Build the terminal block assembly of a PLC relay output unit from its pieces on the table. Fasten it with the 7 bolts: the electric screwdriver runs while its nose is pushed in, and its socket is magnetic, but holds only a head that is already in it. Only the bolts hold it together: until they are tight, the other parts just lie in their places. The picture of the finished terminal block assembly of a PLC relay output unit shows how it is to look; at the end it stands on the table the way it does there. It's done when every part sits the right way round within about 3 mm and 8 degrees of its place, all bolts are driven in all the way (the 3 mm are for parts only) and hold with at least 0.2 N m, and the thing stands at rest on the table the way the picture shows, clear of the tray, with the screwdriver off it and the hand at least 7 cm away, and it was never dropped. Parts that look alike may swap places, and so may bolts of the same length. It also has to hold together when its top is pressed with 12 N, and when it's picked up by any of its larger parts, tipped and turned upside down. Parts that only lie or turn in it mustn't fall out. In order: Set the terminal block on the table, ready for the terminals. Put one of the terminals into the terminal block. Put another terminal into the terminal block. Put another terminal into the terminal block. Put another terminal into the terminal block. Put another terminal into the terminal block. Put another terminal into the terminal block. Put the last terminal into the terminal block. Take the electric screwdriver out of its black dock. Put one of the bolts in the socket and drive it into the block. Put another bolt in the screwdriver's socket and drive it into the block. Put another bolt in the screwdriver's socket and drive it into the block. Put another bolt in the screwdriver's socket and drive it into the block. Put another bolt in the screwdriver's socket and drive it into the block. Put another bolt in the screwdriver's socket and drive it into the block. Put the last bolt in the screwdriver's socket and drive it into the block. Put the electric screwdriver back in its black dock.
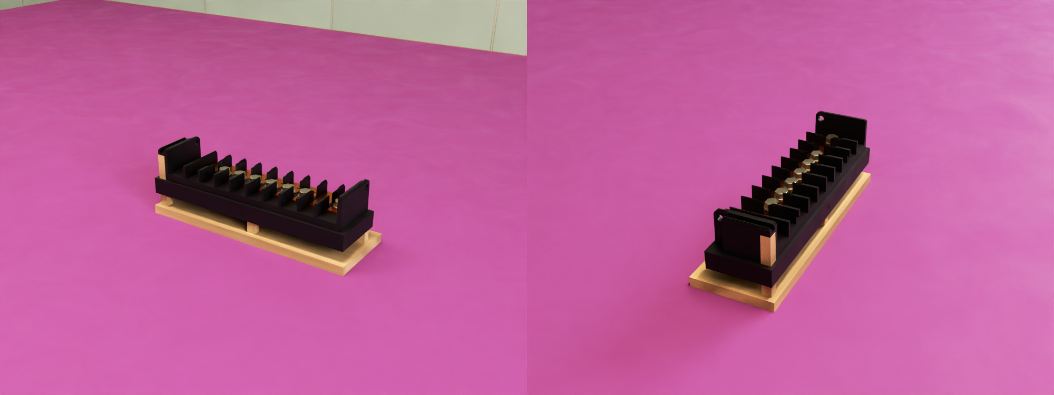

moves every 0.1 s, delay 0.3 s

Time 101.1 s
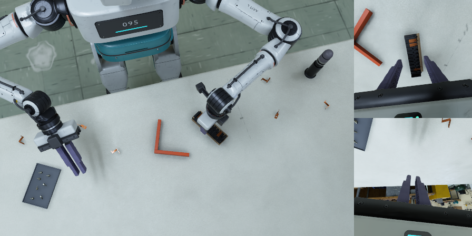C574 R420782284534568436594473522014e331736362 L531804329500600502569499573064e583735385

R495510511519524483500
R495511512519525484500
R495510512519526485500
R496510512519526486500
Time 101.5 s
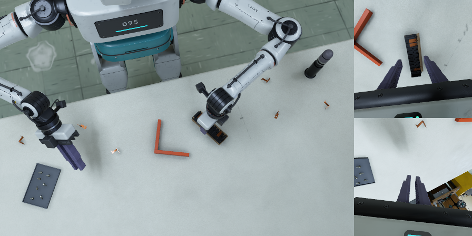C574 R418787289532578447580447471014e331735362 L531804329500600502569499573064e583735385

R496510511518526487500
R496510512518526488500
R496510513519526488500
R496510513518526489500
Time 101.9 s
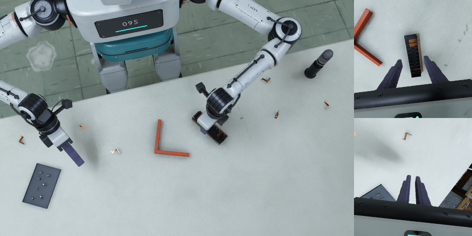C574 R416791294531585457552447433014e331736362 L531804329500600502569499573064e583735385

R497508511517524491500
R498506509513519493500
R498505507509514495500
R498503504505508497500
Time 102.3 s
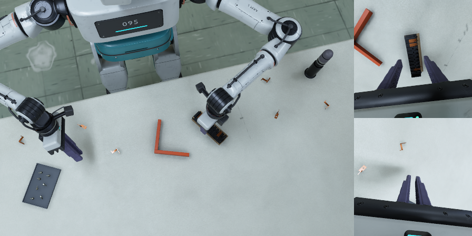C574 R415795300531590469511464407014e331736362 L531804329500600502569499573064e583735385

R499501501502503499500
hold
hold
hold
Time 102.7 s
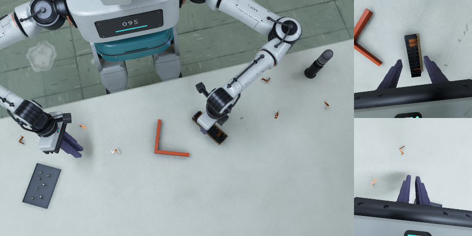C574 R414797302532591474491476403014e331736362 L531804329500600502569499573064e583735385

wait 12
L500501500
L500503500
L500507501
L500512501
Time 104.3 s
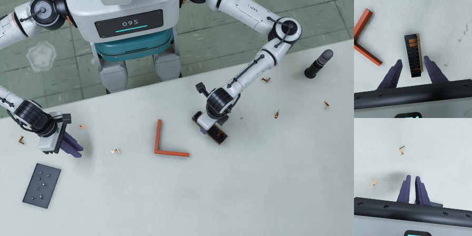C574 R414797302531591474491476403014e331736362 L531804329500600502569499573064e583735385

L500515501
L500516501
L501515501
L501514500
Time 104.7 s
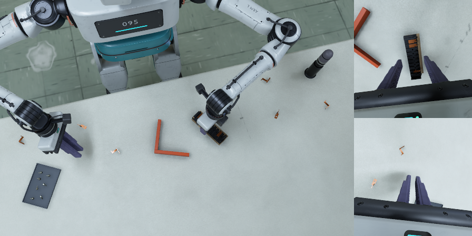C574 R414797302531591474491476403014e331736362 L531809329500600502569499573064e583737385

L501511499
L500508499
L499505500
hold
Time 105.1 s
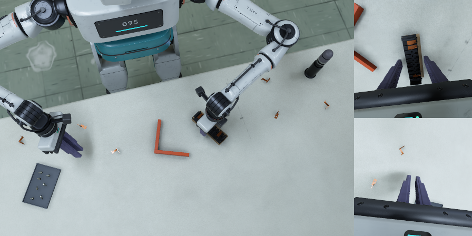C574 R414797302531591474491476403014e331736362 L531815329500600502569499573064e583740385

hold
L500500500500500500460
L501500500500500500460
L501500500500500500460
L500500500
hold
